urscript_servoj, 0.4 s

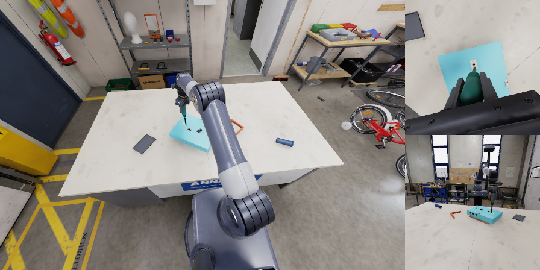R joints -16 67 38 7 69 133, 689 207 215, 6 13 -99, 88 -48 -1, 31. Torso joints 586. Base. Head -6 54. Camera 14 147 843, 58 -6 -81, -10 -99 0
servoj([-0.2806, 1.1639, 0.6694, 0.1161, 1.2113, 2.3135])
rq_move(184)
set_torso([0.586])
set_base([0.000, 0.000, 0.0000])
set_head([-0.1031, 0.9414])

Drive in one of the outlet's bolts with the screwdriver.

servoj([-0.2810, 1.1665, 0.6777, 0.1152, 1.1978, 2.3132])
rq_move(255)
set_base([0.000, 0.000, 0.0004])
